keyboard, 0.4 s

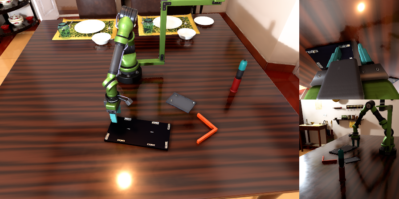R -177 836 729, 1 100 0, 17 0 98, 55. Camera 865, 0 70 71, 100 0 0

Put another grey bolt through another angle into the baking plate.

> a4 r3 w1 k3 l18 x10
